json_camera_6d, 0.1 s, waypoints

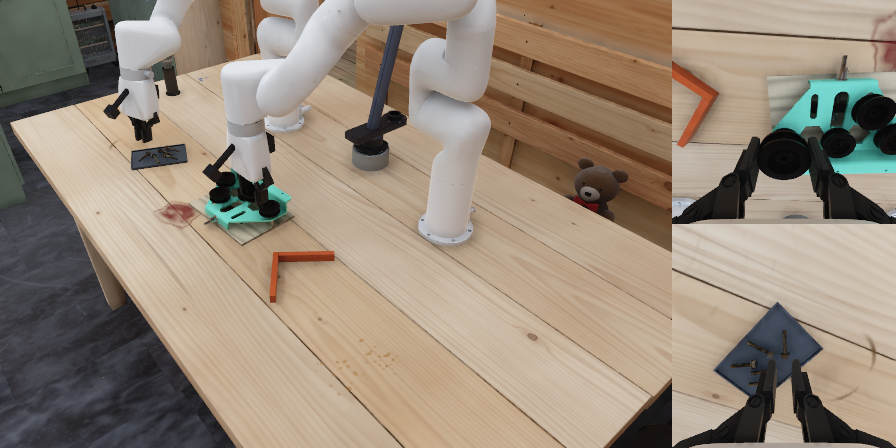R -517 -247 1499, -7 85 52, -87 -30 38, 16. L -181 -76 1227, 0 79 62, -67 -46 59, 49. Camera 810, 0 -79 -62
{"right": {"position": [-0.517, -0.247, 1.499], "rotation": [-0.484, 0.427, -0.764, -0.872, -0.302, 0.384], "gripper": 0.016}, "left": {"position": [-0.181, -0.076, 1.227], "rotation": [-0.746, 0.413, -0.523, -0.666, -0.457, 0.589], "gripper": 0.049}}

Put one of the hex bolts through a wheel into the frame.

{"right": {"position": [-0.517, -0.248, 1.500], "rotation": [-0.479, 0.427, -0.767, -0.875, -0.304, 0.377], "gripper": 0.016}, "left": {"position": [-0.215, -0.079, 1.248], "rotation": [-0.741, 0.415, -0.528, -0.672, -0.457, 0.583], "gripper": 0.030}}
